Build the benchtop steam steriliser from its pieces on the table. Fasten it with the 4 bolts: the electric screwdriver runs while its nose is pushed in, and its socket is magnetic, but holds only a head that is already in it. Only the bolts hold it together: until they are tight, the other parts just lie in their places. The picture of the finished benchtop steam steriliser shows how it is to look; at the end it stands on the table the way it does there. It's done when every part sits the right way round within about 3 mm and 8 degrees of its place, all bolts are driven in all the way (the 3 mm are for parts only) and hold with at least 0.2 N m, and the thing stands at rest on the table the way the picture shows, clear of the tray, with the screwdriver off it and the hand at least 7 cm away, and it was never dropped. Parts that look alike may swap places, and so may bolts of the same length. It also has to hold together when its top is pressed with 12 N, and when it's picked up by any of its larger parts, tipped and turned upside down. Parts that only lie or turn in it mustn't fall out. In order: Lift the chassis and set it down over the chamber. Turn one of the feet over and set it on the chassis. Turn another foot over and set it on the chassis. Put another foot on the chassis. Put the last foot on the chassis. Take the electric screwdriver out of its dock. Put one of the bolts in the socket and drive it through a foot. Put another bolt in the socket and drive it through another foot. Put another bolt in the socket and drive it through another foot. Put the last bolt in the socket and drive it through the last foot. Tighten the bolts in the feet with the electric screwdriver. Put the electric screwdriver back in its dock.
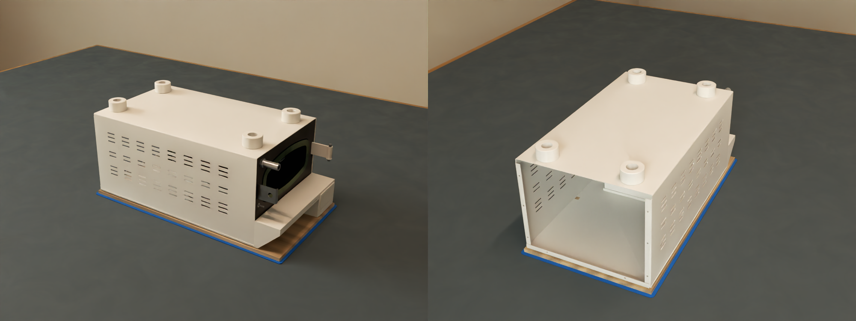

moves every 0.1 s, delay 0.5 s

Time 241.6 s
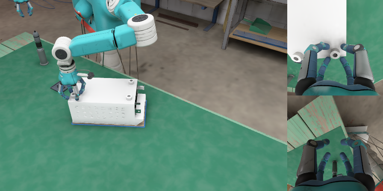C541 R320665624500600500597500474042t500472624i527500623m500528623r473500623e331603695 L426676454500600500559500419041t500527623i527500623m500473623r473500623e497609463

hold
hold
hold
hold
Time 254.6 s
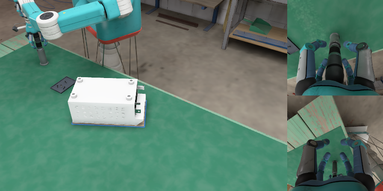C541 R320665624500600500597500474042t500472624i527500623m500528623r473500623e331603695 L355680562500600501403500523056t500534623i535500623m500465623r465500623e400626506

Lt500495500i495500500m500505500r505500500
Lt500495500i495500500m500505500r505500500
Lt500495500i495500500m500505500r505500500
Lt500495500i495500500m500505500r505500500
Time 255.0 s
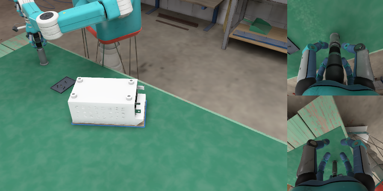C541 R320665624500600500597500474042t500472624i527500623m500528623r473500623e331603695 L355680562500600501403500523046t500529623i530500623m500470623r470500623e400626506

Lt500495500i495500500m500505500r505500500
Lt500495500i494500500m500505500r505500500
Lt500501500i499500500m500501500r505500500
Lt500495498i493500497m500506498r506500498
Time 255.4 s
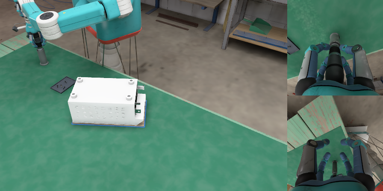C541 R320665624500600500597500474042t500472624i527500623m500528623r473500623e331603695 L355680562500600501403500523034t500523623i524500623m500476623r476500623e400626506

Lt500484492i478500488m500522489r521500489
Lt500474484i465500476m500534477r532500476
Lt500472480i462500470m500537471r537500470
Lt500472481i462500471r536500472
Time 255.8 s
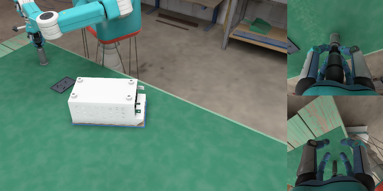C541 R320665624500600500597500474042t500472624i527500623m500528623r473500623e331603695 L355680562500600501403500523027t500519624i521500624m500479624r480500624e400626506

Lt500473482r535500473
Li463500472m500536472
hold
hold
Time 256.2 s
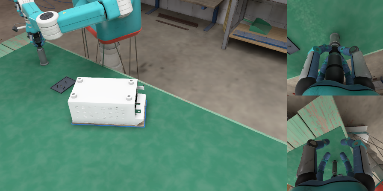C541 R320665624500600500597500474042t500472624i527500623m500528623r473500623e331603695 L355680562500600500403500523023t500517623i519500623m500481623r483500622e400626506

hold
hold
hold
hold
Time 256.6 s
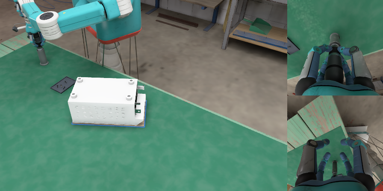C541 R320665624500600500597500474042t500472624i527500623m500528623r473500623e331603695 L355680562500600500403500523023t500517623i519500623m500481623r483500622e400626506

hold
hold
hold
hold
hold
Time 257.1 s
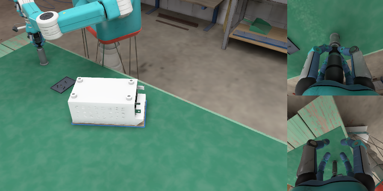C541 R320665624500600500597500474042t500472624i527500623m500528623r473500623e331603695 L355680562500600500403500523023t500517623i519500623m500481623r483500622e400626506

hold
hold
hold
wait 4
Lm501536472
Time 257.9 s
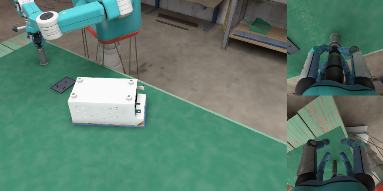C541 R320665624500600500597500474042t500472624i527500623m500528623r473500623e331603695 L355680562500600500403500523023t500517623i519500623m500481623r483500622e400626506

Lm501536472
Lm501536472
Lm501536472
Lm501536472
Lm501536472
Lm501536472
Lm501536472
Lm501536472
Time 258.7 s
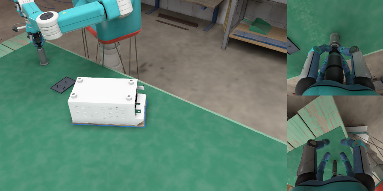C541 R320665624500600500597500474042t500472624i527500623m500528623r473500623e331603695 L355680562500600500403500523023t500517623i519500623m500481623r483500622e400626506

Lm501536472
Lm501536472
Lm501536472
Lm501536472
Lm501537472
Lm501537472
Lm501537472
Lm501537472
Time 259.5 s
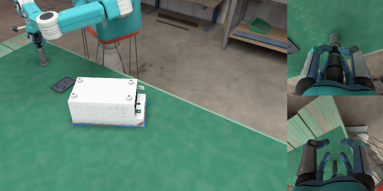C541 R320665624500600500597500474042t500472624i527500623m500528623r473500623e331603695 L355680562500600500403500523023t500517623i519500623m500481623r483500622e400626506

Lm501537472
Lm501537472
Lm501537471
Lm501537471
Lm501537471
L501493500m501537471
L501487500m501537471
L501478500m501537472
L500470501m501537471
R503499496500499500500 L500465500m501537471
R507500489500498500500 L501463500m501537471
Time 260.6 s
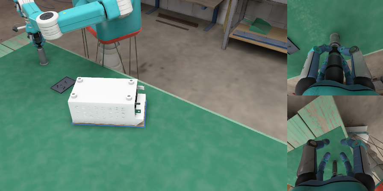C541 R320665624500600500597500474042t500472624i527500623m500528623r473500623e331603695 L355679562500600501403500523023t500517623i519500623m500481623r483500622e400625505

R512502478500495500500 L501462500m501537471
R517504469500493500500 L501463500m501537471
R520506463500492500500 L505467494499499500500m501537471
R520506461500492500500 L510471487499498500500m501537471e507479488
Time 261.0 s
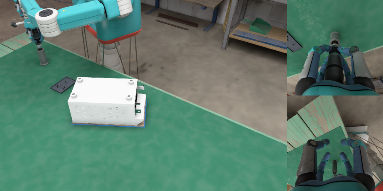C541 R320665624500600500597500474042t500472624i527500623m500528623r473500623e331603695 L355670562500600501403500523023t500517623i519500623m500481623r483500622e400619505

R520506460500492500500 L517478477500495500500m501537471
R521506460499492500500 L524485468500493500500m501537471
R521506460499492500500 L529490463500493499500m501537471
R520505460500491501500 L529489461500493500500m502537471
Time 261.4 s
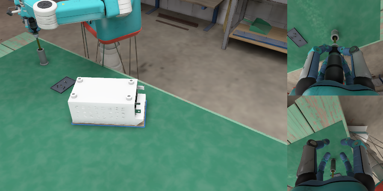C541 R327668611500600500599500483042t500472624i527500623m500528623r473500623e324607683 L356654561500600500403500523023t500517623i519500623m500481623r483500622e400611505

R521506461500491500500 L529489461500492500500m502537471e533490464
R521506460500492500500e500507454 L530490461500492500500m502537471e538482466
R521506460500492500500 L530490462500492499500m502537471
R522504459499492500500 L529489461500492499500m502537471
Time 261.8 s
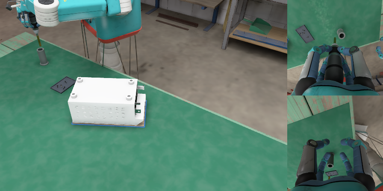C541 R334671596500600500600500494042t500472624i527500623m500528623r473500623e319612664 L363648550500600500401500515023t500517623i519500623m500481623r483500622e408607492

R522507460499492500500 L529491461500492499500m502537471
R521507460499491501500 L528491461500493500500m502537471
R520507462500491500500 L529491461500493500500m502537471
R520506464500492500500 L530490460500492500500m502537471e548494483
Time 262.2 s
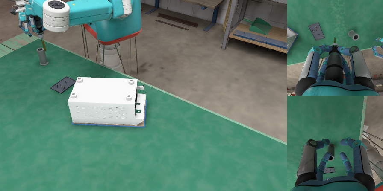C541 R342674578500600501600500507042t500472624i527500623m500528623r473500623e319616643 L376644533500600500400500504023t500517623i519500623m500481623r483500622e424602476

R515504472499494500500 L530490461500492500500m502537471
R510502482499496500500 L529490462499492500500m502537471
R505501491 L528491462499492499500m502537471
L526491464500493499500m502537471
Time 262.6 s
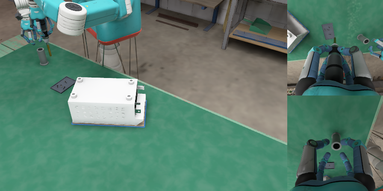C541 R352678560500600500598500520042t500472624i527500623m500528623r473500623e324619624 L388641516500600500400500492023t500517623i519500623m500481623r483500622e442601466

R501498500 L521492472500495500500m502537471
L515494481500496500500m502537471
L508495490m502537471
L503497497m502537471
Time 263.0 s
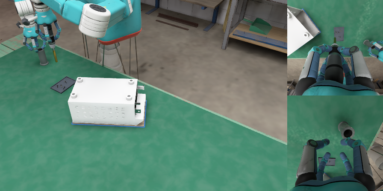C541 R357680549501600500596499528042t500472624i527500623m500528623r473500623e328620615 L402637496500600500402500478023t500517623i519500623m500481622r483500622e464599461

Lm502537471
Lm502537471
Lm502537471
Lm502537471
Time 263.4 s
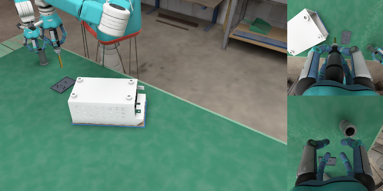C541 R357680549500600500596500528042t500472624i527500623m500528623r473500623e328620615 L408636487500600501404500472023t500517623i519500623m500481622r483500622e475598461

Lm502537471
Lm502537471
Lm502537471
Lm502537471
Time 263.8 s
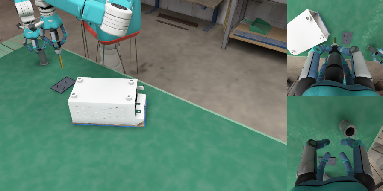C541 R357680549501600500596500528042t500472624i527500623m500528623r473500623e328620615 L408636487500600500404500472023t500517623i519500623m500481622r483500622e474598461

Lm502537471
Lm502537471
Lm502537471
Lm502537471
R501498500 L502497500m502537471 B500500504
R503498497500499500500 L506497499500499500500m502537471 B500500514
R507498491500497500500 L514498497500497500500m502537471 B500500530
R512498486500495501500 L523498495500495501500m502537471 B500501544
R515498483500494501500 L526498495500494501500m502537471 B500502554
R514499484500494500500 L524498496500494500500m502537471 B500504563
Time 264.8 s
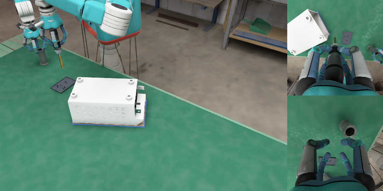C541 R357680549501600500596499528042t500472624i527500623m500528623r473500623e328620615 L409636486500600500404500472023t500517623i519500623m500481622r483500622e475598461

R513499487500495500500 L520497497500495499500m502537471 B500506569
R512498490499497500500 L518497498500497500500m502537471 B500508571
R509498493499498500500 L512498497t501474483m502537471e514493509 B500511569
R506498496 L506498497t501474483m502537471 B500513565
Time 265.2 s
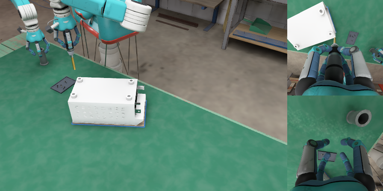C541 R368680535500600500589500545042t500472624i527500623m500528623r473500623e331620597 L430636483500600500411500455023t500517623i519500623m500481622r483500622e500596470

R502499499500501500500 L500498497m503537471 B500516556
R497500502500503500500 L494498495500502499500m503536471 B499518546
R493499503500504500500 L489497493500504499500t501474482m503536471 B498520535
R489498505500504500500 L486498494500505500500m503536472 B498522525
